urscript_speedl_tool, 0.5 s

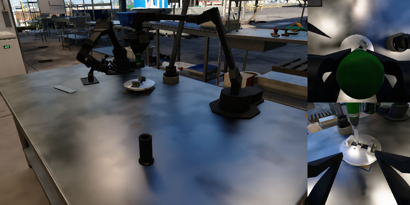R -199 319 1164, 87 46 16, 17 2 -99, 64. L -91 230 1192, -11 94 34, 94 -1 34, 30. Camera 438, -1 40 92, 100 3 0

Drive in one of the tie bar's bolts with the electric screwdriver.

speedl(in_tool([0.000, 0.000, 0.000, 0.00, 0.00, 0.00]), a=5) # right
rq_move(9) # right
speedl(in_tool([-0.001, 0.000, 0.005, -0.01, -0.01, 0.01]), a=5) # left
rq_move(178) # left
